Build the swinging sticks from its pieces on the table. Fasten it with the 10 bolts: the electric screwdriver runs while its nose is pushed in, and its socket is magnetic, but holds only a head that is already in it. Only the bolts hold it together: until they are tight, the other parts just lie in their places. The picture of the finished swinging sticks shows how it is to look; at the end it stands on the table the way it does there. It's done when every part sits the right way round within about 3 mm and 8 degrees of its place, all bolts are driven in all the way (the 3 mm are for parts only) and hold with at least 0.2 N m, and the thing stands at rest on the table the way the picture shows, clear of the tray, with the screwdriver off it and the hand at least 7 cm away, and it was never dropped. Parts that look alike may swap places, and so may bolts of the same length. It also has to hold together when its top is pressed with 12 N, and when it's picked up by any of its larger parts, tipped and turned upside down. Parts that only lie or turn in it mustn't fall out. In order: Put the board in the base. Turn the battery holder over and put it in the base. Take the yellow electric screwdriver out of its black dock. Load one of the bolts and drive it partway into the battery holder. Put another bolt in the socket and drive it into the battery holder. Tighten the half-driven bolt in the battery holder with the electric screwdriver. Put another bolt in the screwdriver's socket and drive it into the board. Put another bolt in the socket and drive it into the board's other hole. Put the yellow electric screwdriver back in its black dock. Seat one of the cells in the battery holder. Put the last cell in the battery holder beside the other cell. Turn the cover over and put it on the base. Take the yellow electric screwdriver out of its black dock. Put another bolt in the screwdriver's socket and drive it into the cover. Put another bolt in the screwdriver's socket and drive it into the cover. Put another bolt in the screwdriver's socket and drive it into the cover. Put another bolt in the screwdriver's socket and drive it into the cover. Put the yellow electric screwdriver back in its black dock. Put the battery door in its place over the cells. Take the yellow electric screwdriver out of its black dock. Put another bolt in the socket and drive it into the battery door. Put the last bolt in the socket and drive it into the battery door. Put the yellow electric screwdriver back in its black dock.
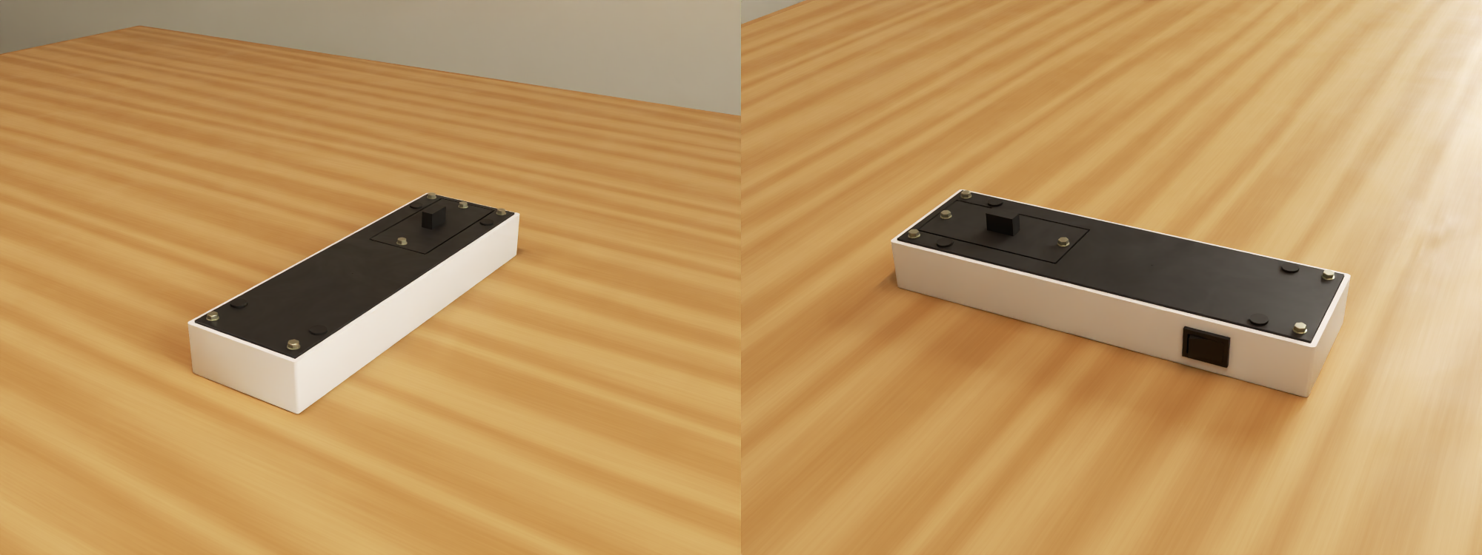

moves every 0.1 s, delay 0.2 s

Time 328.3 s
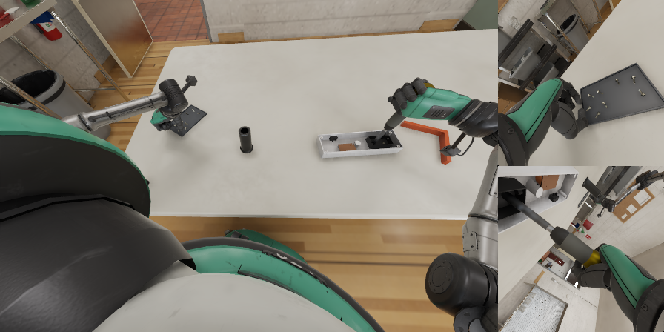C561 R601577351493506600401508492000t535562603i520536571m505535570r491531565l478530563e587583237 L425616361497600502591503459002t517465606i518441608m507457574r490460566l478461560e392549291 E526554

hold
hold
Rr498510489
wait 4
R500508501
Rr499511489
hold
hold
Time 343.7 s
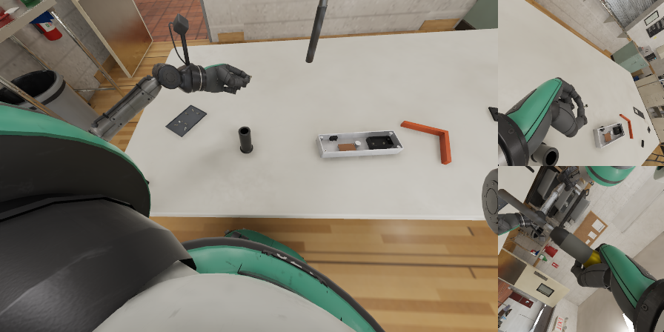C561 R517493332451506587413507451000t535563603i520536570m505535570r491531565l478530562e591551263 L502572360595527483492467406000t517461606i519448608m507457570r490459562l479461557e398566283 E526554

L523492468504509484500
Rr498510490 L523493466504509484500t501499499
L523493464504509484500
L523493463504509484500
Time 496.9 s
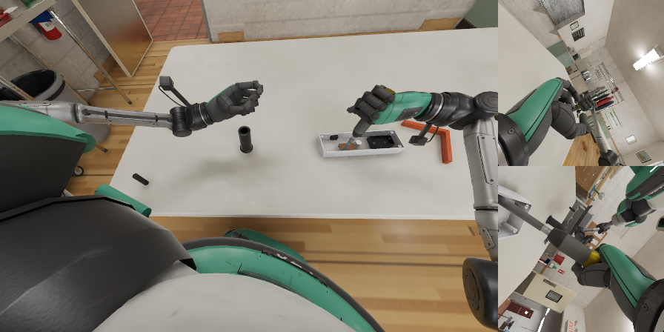C561 R566573340444507582417501444000t536565602i520536570m505535569r491532563l478532560e594577236 L505562330583474450449500414016t517475607i517431608m506457574r490460566l478461560e393532298 E526554

R500499500
hold
hold
Rr500509490
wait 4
R500501500t498507496
R499502500
R499504500
R499504501
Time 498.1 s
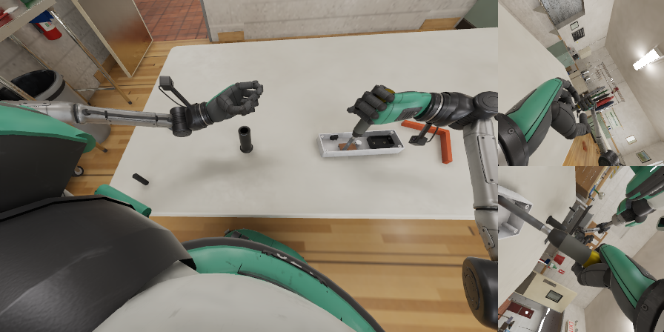C561 R566573340444507582417501444000t536565602i520536570m505535569r491532563l478532560e594577236 L505562330583474450449500414016t517475607i517431608m506457574r490460566l478461560e393532298 E526554

hold
R500503501
Rm500508488
Rr499509490
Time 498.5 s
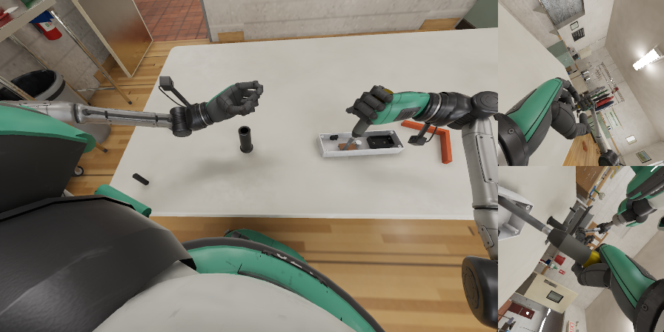C561 R565574340444508582417501444000t536565602i520536570m505535569r491532564l478532560e594577236 L505562330583474450449500414016t517475607i517431608m506457574r490460566l478461560e393532298 E526554

R500504501
Ri501507486
hold
R500502500
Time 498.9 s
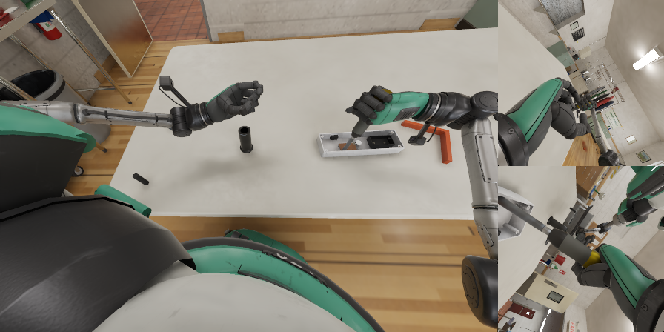C561 R565574340444509582417501444000t536565602i520536570m505535569r491532563l478532560e594577236 L505562330583474450449500414016t517475607i517431608m506457574r490460566l478461560e393532298 E526554

R500503500
hold
R501504500
Ri502507486
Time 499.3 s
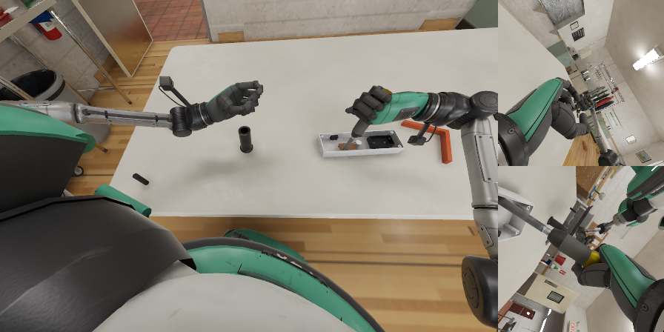C561 R565574340444509582417501444000t536565602i519536570m505535569r491532564l478532560e594577236 L505562330583474450449500414016t517475607i517431608m506457574r490460566l478461560e393532298 E526554

R500503501
hold
R500503500
hold
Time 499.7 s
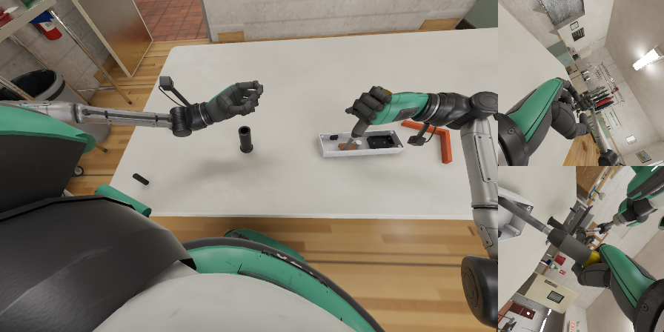C561 R565574341444509582417501444000t536565602i519536570m505535569r491532564l478532560e594577237 L505562330583474450449500414016t517475607i517431608m506457574r490460566l478461560e393532298 E526554

hold
hold
hold
Ri503507486r500509489l500508491
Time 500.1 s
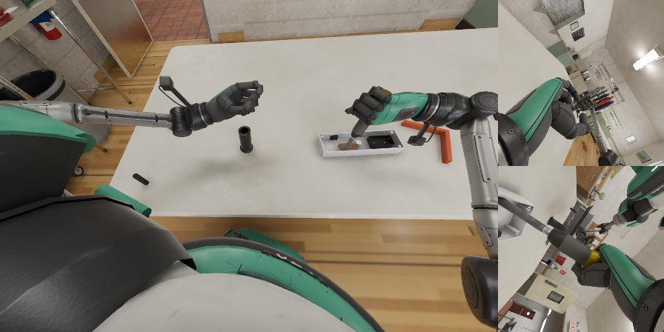C561 R565575340444509582417501444000t536565602i519536570m505535569r491532564l478532560e594577236 L505562330583474450449500414016t517475607i517431608m506457574r490460566l478461560e393532298 E526554

Rt498506496m501508489e466517512
R501504500
R500506501
R500505501
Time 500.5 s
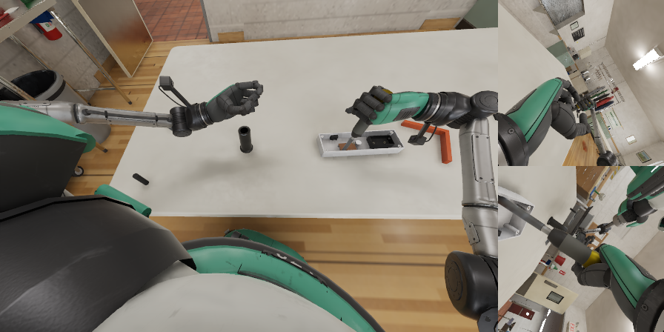C561 R565574340444508582418501443000t536565602i520536570m506535569r491532563l478532559e590579238 L505562330583474450449500414016t517475607i517431608m506457574r490460566l478461560e393532298 E526554

R500505501
R499506501
R499506501
R499506501i502507486r499509490
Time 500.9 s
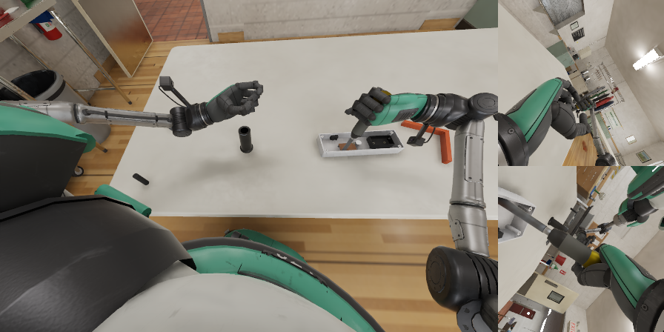C561 R565575341444509582417501444000t536565602i520536570m506535569r491532563l478532559e586581240 L505562330583474450449500414016t517475607i517431608m506457574r490460566l478461560e393532298 E526554

R500506501m500508489
R500506501
R500507501
hold
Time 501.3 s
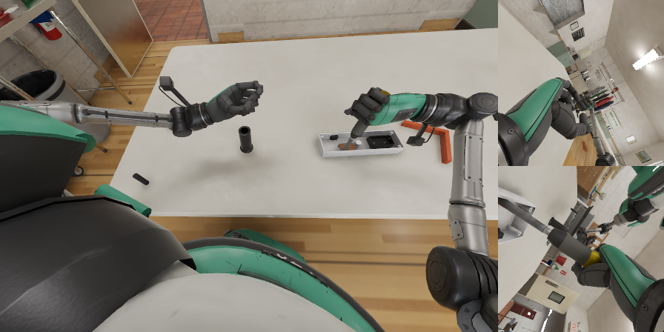C561 R565575341444510582417501444000t536565602i520536570m506535569r491532563l478532559e586581240 L505562330583474450449500414016t517475607i517431608m506457574r490460566l478461560e393532298 E526554

hold
Rl500509492
hold
hold
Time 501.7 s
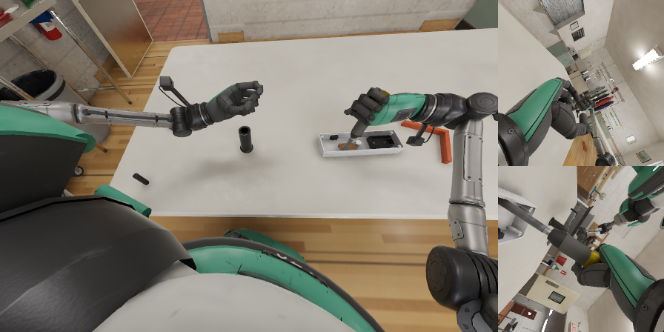C561 R565576341444510582417501444000t536565602i520536570m505535569r491532563l478532559e586581240 L505562330583474450449500414016t517475607i517431608m506457574r490460566l478461560e393532299 E526554

hold
Re488506503
hold
R500507500
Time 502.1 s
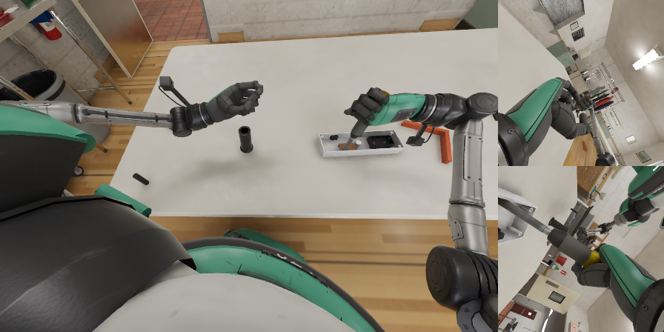C561 R565576341444510582417501444000t536565602i520536570m505535569r491532563l478532560e586581240 L505562330583474450449500414016t517475607i517431608m506457574r490460566l478461560e393532298 E526554

hold
hold
hold
hold
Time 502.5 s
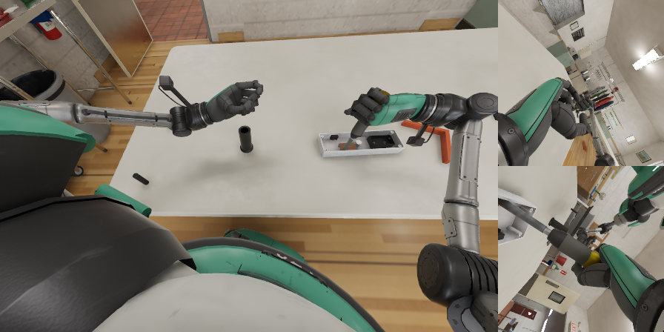C561 R565576341444510582417501444000t536565602i520536570m505535569r491532563l478532560e584582241 L505562330583474450449500414016t517475607i517431608m506457574r490460566l478461560e393532298 E526554

hold
hold
hold
Rt498507496
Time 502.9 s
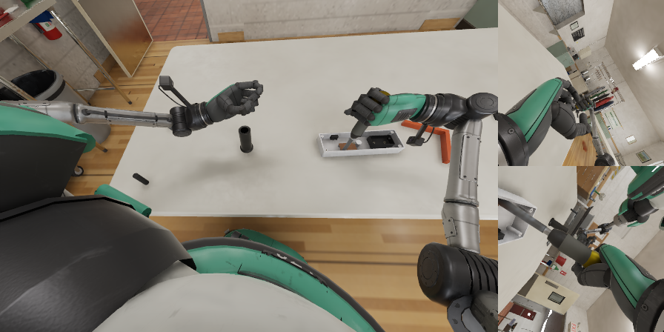C561 R565576341444510582418501443000t536565602i520536570m505535569r491532563l478532560e584582241 L505562330583474450449500414016t517475607i517431608m506457574r490460566l478461560e393532298 E526554

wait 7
Rr500509489
Rl501508491
hold
hold
Ri501507486
hold
R500506501
hold
R500507501i502507486
Rm500508488
Rl500508492
hold
hold
hold
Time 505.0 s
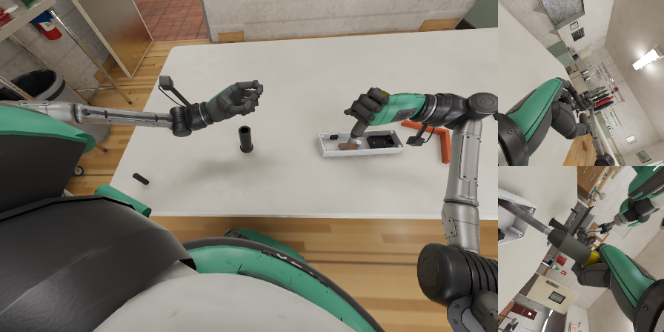C561 R565576341444510582417501444000t536565602i520536570m506535569r491532563l478532559e584582241 L505562330583474450449500414016t517475607i517431608m506457574r490460566l478461560e393532298 E526554

hold
Rt498506496
hold
hold
Rm501508489
Ri503507486
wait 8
Ri502507486m500508489
hold
hold
hold
hold
Rr499509489 L500500502
R501505500 L499499505502501502500
R501503499 L496497510504501504500
R501500500502500501500 L493494518508502507500
R500499501500500500500 L489492524511503510500
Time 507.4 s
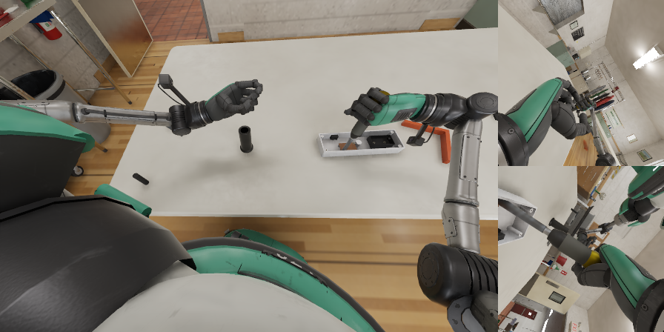C561 R565576341444510582417501444000t536565602i520536570m505535569r491532563l478532559e584582241 L504562331583477449448501415016t517475607i517431608m506457574r490460566l478461560e393532298 E526554

R496501507496500498500 L487491528513504512500
R493505513492500495500e506489510 L486490527513504512500
R489509518488500493500e510483514 L486490525513504512500
R489511520486500492500 L485490523513504512500
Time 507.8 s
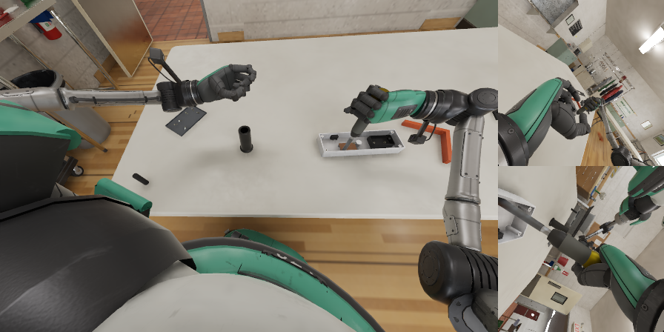C561 R564575342444515582417500444000t536565602i520536570m505535569r491532563l478532559e584581242 L500560340582496443444507418016t517475607i517431608m506457574r490460566l478461560e391530297 E526554

R489513519486500491500 L485491521513504512500
R490513517487500491500 L484491520513504512500
R493510512491500494500 L484491518513505512500
R496505507495500497500 L484491516513505512500
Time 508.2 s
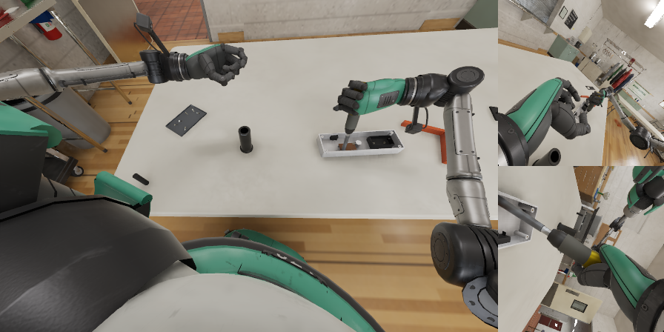C561 R560581350447537576418499443000t536565602i520536570m505535569r491532563l478532559e586574249 L494557349578520440438511423016t517475607i517431608m506457574r490460566l478461560e391528297 E526554

R499499503 L485491513514504512500
R500493500500500499500 L484490512514504512500
R501482499e508495499 L483490510513504513500
R500472499501500500500e512492499 L482490509513504513500
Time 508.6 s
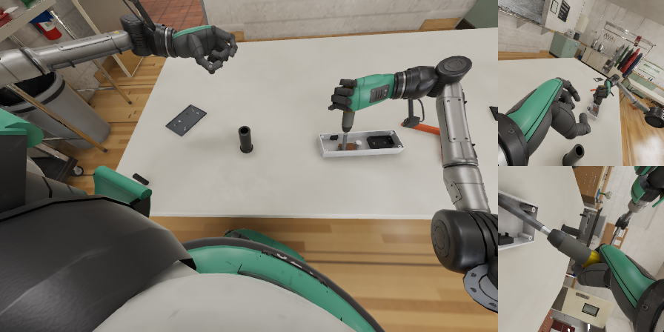C561 R558583352449545573418498443000t536565602i520536570m505535569r491532563l478532559e585570253 L488555355570540441432514428016t517475607i517431608m506457574r490460566l478461560e392527297 E526554

R496466497503501501500 L482491507513504512500
R490466495505502502500r500509490 L482491506513504512500
R481465491508504504500 L482491504513505512500
R475465488511505506500l500509493 L481491502514505512500
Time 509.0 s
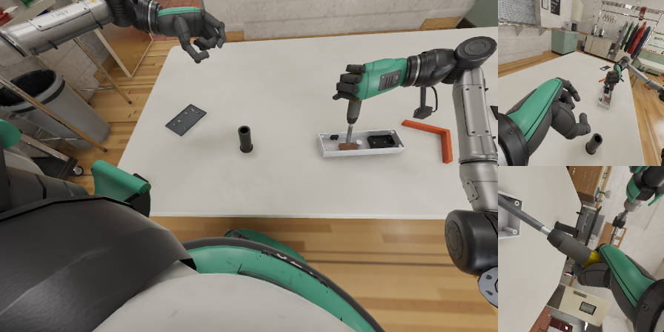C561 R557572352449542575417499444000t536565602i520536570m505535569r491532563l478532559e589568253 L479551360557564449425515436016t517475607i517431608m506457574r490460566l478461560e392525297 E526554

R471464486513506507500e495520481 L481491500514505512500
R470464487513506507500 L480491499513504512500
R470465487513506507500 L480491497513504512500
R471466487513506507500 L480492495513504512500
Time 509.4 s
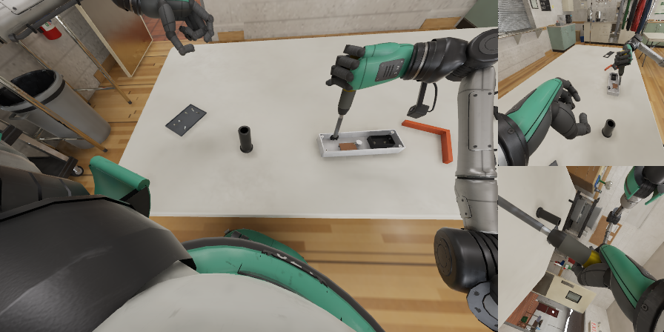C561 R547557348453526584413501451000t536565602i520536570m505535569r491532563l478532559e587575247 L471548361542581460419514443016t517475607i517431608m506457574r490460566l478461560e391524296 E526554

R477473489511505506500 L480492494513504512500
R484481492507503504500e497506493 L480492492513505513500
R492490496 L479492491513505513500
R498496499501500500500l500508492 L479492490513504512500
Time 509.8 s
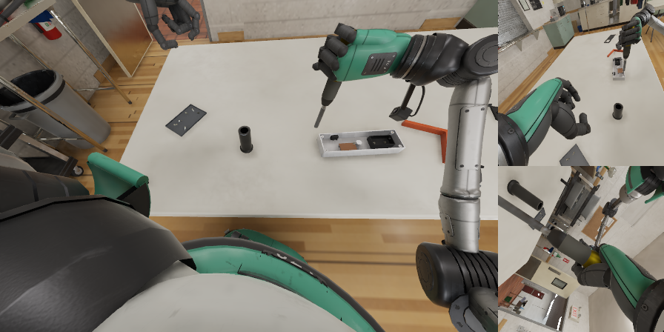C561 R537545344458507591409501458000t536565602i520536570m505535569r491532563l478532559e583581242 L462546360526593474414510450016t517475607i517431608m506457574r490460566l478461560e389524292 E526554

L478492488513504512500
R500500500500500500500 L478493487512504512500
L482494489510504510500
L487496492507503507500e496506491
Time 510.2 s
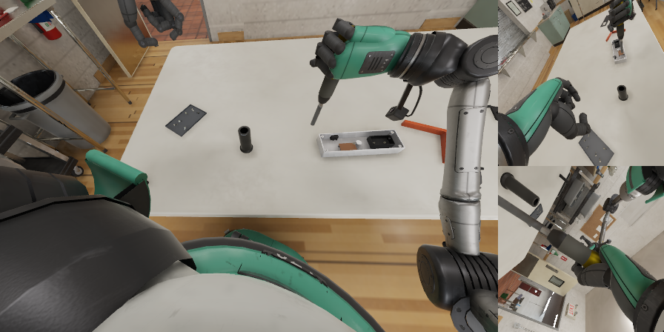C561 R536543343459505591409501459000t536565602i520536570m505535569r491532563l478532559e583582241 L454544357510599489411504456016t517475607i517431608m506457574r490460566l478461560e386525287 E526554

Rr499509490 L493497495
L498499498501500501500
Rt498506497 L500499500
hold
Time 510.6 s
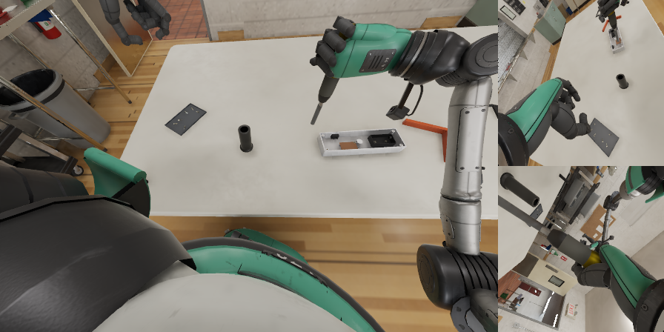C561 R534545343459505591409501458000t536565602i520536570m505535569r491532563l478532559e581584241 L445543354500600500409500459016t517475607i517431608m506457574r490460566l478461560e382528282 E526554

R500499499
hold
B500500504
B500500515
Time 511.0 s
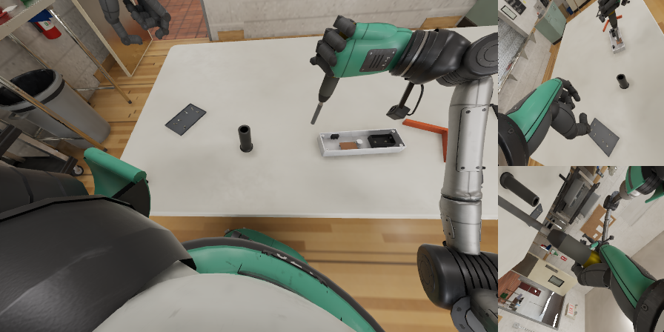C561 R534545343459505591409501458000t536565602i520536570m505535569r491532563l478532559e581584241 L445543354500600500409500459016t517475607i517431608m506457574r490460566l478461560e382528281 E526554

B500500531
B499500547
Rt498506496 B499500561
B499500570
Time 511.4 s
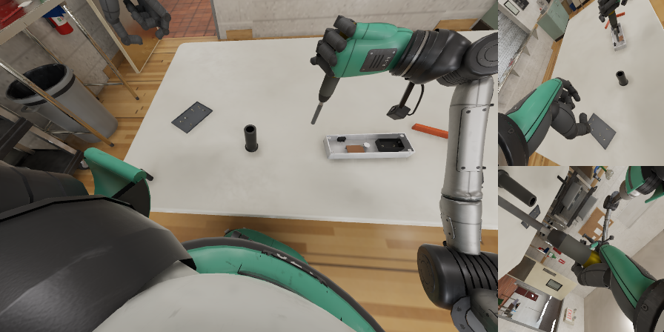C561 R532545343457505590410501457000t536565602i520536570m505535569r491532563l478532559e581584241 L443543353500600500410500457016t517475607i517431608m506457574r490460566l478461560e381528281 E526554

B499500574
Ri501507486 B499500573
Rt498506496 B499500568
B499500558
